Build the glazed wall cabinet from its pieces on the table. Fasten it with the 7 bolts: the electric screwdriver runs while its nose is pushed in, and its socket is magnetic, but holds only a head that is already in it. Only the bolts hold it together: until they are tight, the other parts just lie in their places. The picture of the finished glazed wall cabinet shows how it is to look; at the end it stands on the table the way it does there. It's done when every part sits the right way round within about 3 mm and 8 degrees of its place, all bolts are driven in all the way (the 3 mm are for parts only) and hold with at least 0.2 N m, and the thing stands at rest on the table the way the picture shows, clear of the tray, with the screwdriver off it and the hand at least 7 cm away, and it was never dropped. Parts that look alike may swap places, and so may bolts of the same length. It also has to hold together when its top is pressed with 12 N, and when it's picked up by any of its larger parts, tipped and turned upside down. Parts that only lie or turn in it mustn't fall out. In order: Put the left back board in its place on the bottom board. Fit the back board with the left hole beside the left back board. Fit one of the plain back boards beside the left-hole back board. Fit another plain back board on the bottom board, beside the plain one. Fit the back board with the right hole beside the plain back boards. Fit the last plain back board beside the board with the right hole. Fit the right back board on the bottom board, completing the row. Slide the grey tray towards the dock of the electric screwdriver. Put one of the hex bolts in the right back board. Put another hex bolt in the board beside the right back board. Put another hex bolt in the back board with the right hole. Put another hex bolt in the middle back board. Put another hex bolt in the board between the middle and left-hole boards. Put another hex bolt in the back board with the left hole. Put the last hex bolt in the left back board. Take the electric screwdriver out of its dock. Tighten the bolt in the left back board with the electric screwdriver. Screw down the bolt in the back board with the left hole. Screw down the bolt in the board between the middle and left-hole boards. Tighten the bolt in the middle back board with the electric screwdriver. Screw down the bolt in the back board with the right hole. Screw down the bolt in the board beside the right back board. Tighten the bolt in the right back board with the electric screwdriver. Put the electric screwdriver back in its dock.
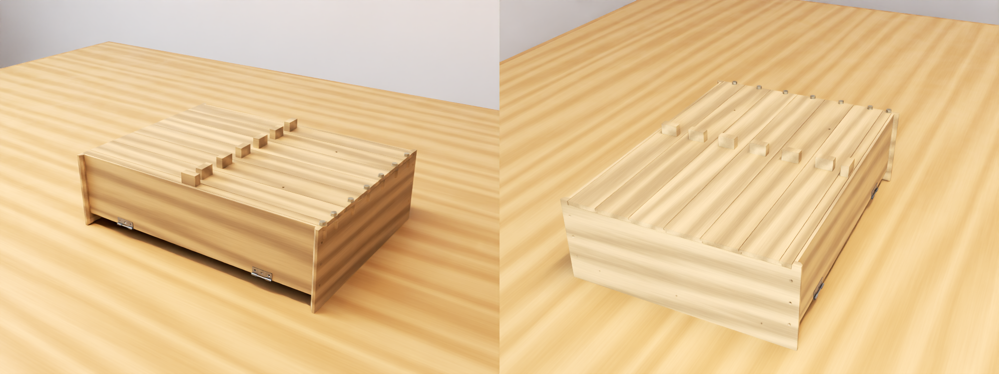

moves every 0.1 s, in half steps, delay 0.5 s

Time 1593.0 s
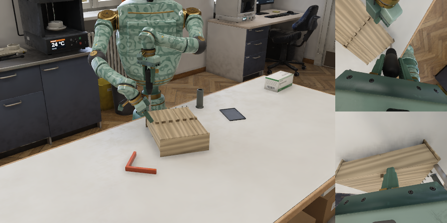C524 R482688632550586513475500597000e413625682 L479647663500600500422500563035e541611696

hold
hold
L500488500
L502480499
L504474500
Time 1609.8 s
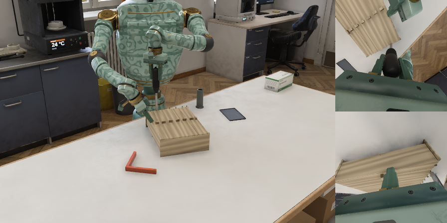C524 R482688632550586513475500597000e413625682 L487646665501600499410501544035e550608696

L503498496
L505498497
hold
L504498503
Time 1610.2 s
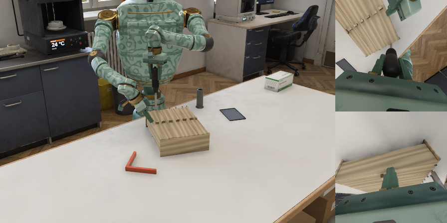C524 R482688632550586513475500597000e413625682 L487646666501600500410501544035e550608696

hold
L499498503
hold
L496498502
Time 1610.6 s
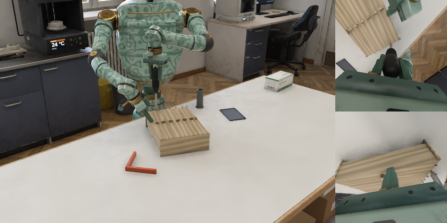C524 R482688632550586513475500597000e413625682 L487646665500600500410500543035e550608696

L497498499
L498498496
hold
L504500498
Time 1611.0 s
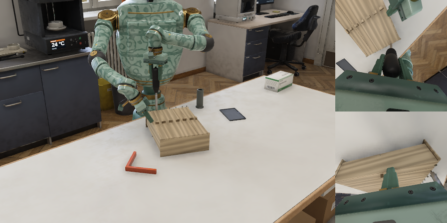C524 R482688632550586513475500597000e413625682 L487646666500600500410501544035e551608696

hold
L504500500
L503500501500500500500
hold
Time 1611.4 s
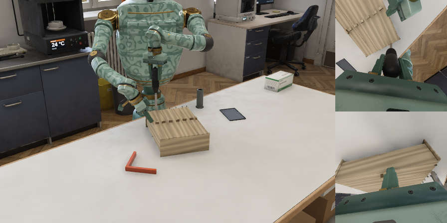C524 R482688632550586513475500597000e413625682 L487646665501600500410500544035e550608696

hold
L498498501
hold
hold
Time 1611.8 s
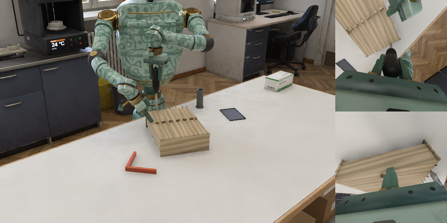C524 R482688632550586513475500597000e413625682 L487646665500600500410500543035e550608696

hold
hold
hold
hold
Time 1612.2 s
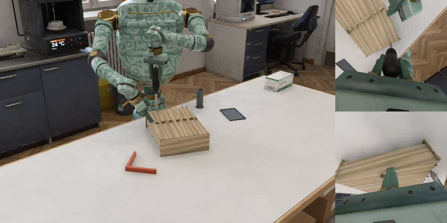C524 R482688632550586513475500597000e413625682 L487646665500600500410500543035e550608696

hold
hold
hold
hold
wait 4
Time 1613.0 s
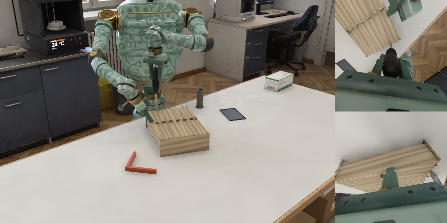C524 R482688632550586513475500597000e413625682 L487646665500600500410500543035e550608696

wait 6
L500502500
L500508500
L501512502
L501512502
L500510500
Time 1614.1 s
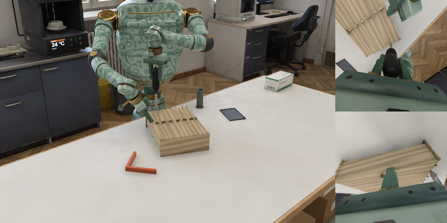C524 R482688632550586513475500597000e413625682 L487646665500600500410500543035e550608696

hold
L500508500
hold
hold
hold
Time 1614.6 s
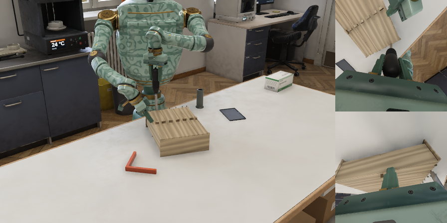C524 R482688632550586513475500597000e413625682 L487647665500600499410501543035e550609697

L502508499
hold
hold
L500508500
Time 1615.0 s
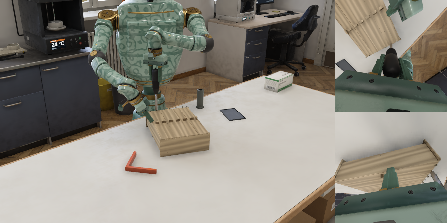C524 R482688632550586513475500597000e413625682 L487647665500600499410501543035e550609697

hold
L501508502
hold
hold
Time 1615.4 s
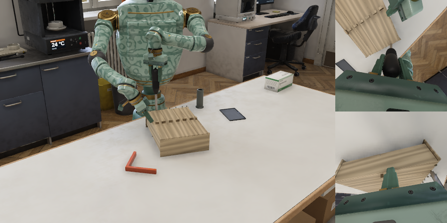C524 R482688632550586513475500597000e413625682 L487647665500600500410500544035e550609697

hold
hold
hold
L500508500
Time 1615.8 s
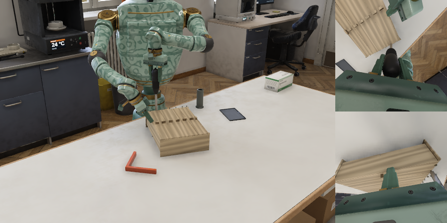C524 R482688632550586513475500597000e413625682 L487647665500600499410501543035e550609697

hold
hold
L500508500
hold
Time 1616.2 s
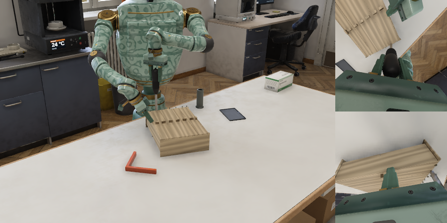C524 R482688632550586513475500597000e413625682 L487647665500600499410501543035e550609697

hold
hold
hold
L502508499
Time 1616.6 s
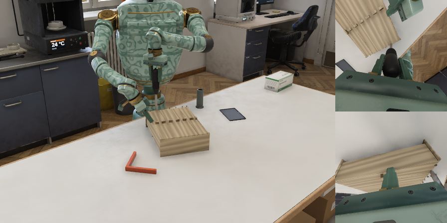C524 R482688632550586513475500597000e413625682 L487648665500600499410501543035e550609697

hold
hold
hold
hold
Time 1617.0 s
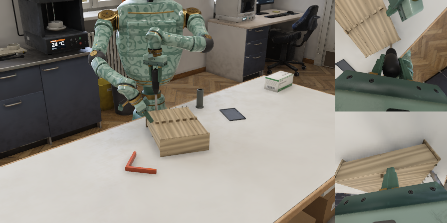C524 R482688632550586513475500597000e413625682 L487648665501600500410501543035e550609697

L501508502
hold
hold
L502508499
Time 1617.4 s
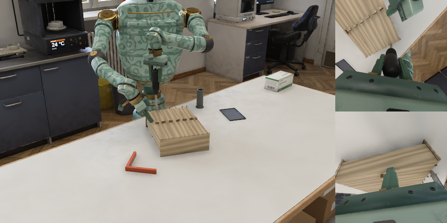C524 R482688632550586513475500597000e413625682 L487648665500600500410500544035e550609697

hold
hold
hold
hold
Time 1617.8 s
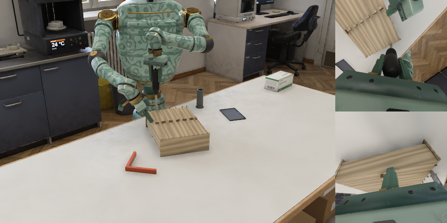C524 R482688632550586513475500597000e413625682 L487648665500600499410501543035e550609697

hold
hold
L500508500
hold
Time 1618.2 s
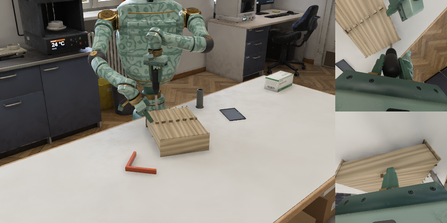C524 R482688632550586513475500597000e413625682 L487648665500600500410500543035e550609697

hold
hold
hold
hold
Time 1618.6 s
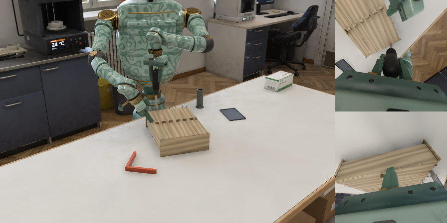C524 R482688632550586513475500597000e413625682 L487648665500600500410500543035e550609697

hold
hold
hold
hold
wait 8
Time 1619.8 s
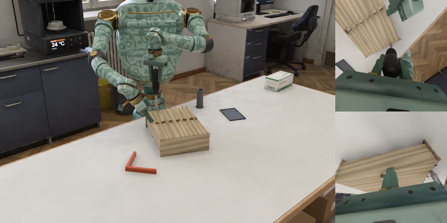C524 R482688632550586513475500597000e413625682 L487648665500600500410500543035e550609697

hold
hold
hold
hold
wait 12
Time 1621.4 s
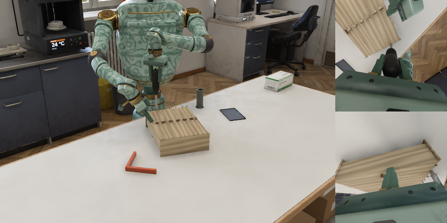C524 R482688632550586513475500597000e413625682 L487648665500600500410501543035e550609697

hold
hold
hold
hold
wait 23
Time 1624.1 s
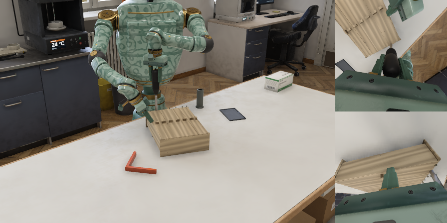C524 R482688632550586513475500597000e413625682 L487648665500600500410501544035e550609697

hold
hold
hold
hold
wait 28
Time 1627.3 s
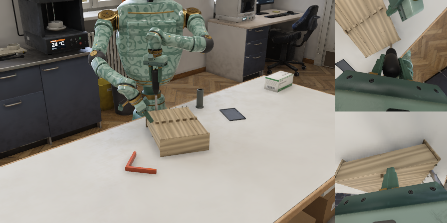C524 R482688632550586513475500597000e413625682 L487648665500600500410501544035e550609697

hold
hold
hold
hold
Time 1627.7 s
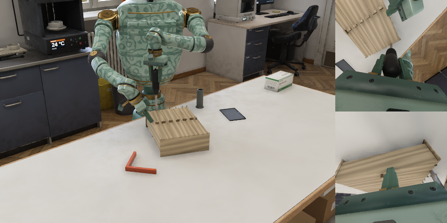C524 R482688632550586513475500597000e413625682 L487648665500600500410501544035e550609697

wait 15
L500504500
L500498500
L500494500e498504501
L500490500
L500482500
L503472501
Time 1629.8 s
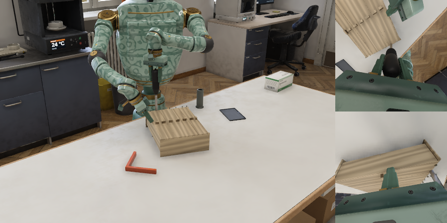C524 R482688632550586513475500597000e413625682 L487648665500600500410501544035e550609697

L508476503500494500500
L514484502500490500500
L517492502500486500500
L519494501500486500500
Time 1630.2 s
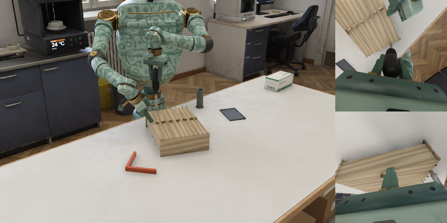C524 R482688632550586513475500597000e413625682 L487647665501600500410501544035e550608696

L519494501500486500500
L517494502500486500500
L513496502
hold
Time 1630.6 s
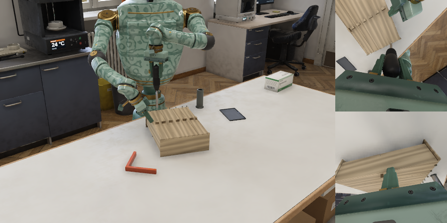C524 R482688632550586513475500597000e413625682 L489642666500600500408500539035e553605696

hold
hold
hold
hold
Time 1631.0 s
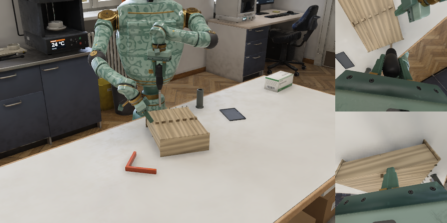C524 R482688632550586513475500597000e413625682 L492642666500600500405500530035e556604697

hold
hold
hold
hold
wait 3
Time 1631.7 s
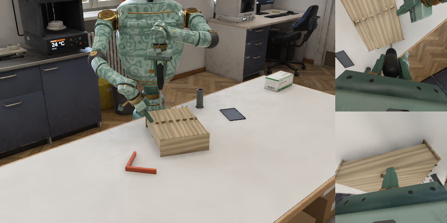C524 R482688632550586513475500597000e413625682 L493642666500600500404500529035e557603697

hold
hold
hold
hold
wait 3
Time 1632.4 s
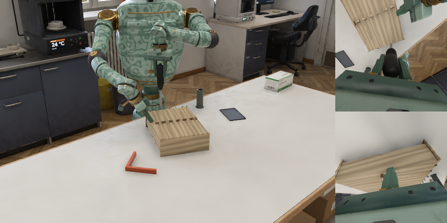C524 R482688632550586513475500597000e413625682 L493642666500600500404500529035e556603697

hold
hold
hold
hold
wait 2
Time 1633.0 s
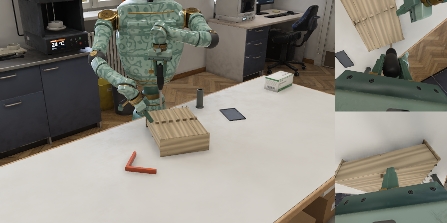C524 R482688632550586513475500597000e413625682 L493642666500600500404500529035e556603697

hold
hold
hold
hold
hold
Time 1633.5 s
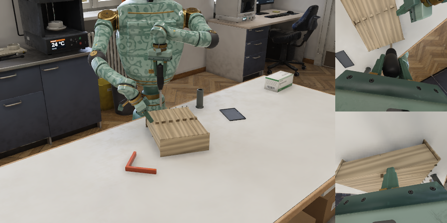C524 R482688632550586513475500597000e413625682 L493642666500600500404500529035e557603697

hold
hold
hold
hold
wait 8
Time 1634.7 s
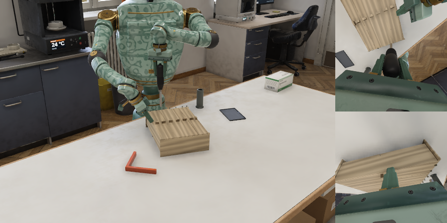C524 R482688632550586513475500597000e413625682 L493642666500600500404500529035e557603697

hold
hold
hold
hold
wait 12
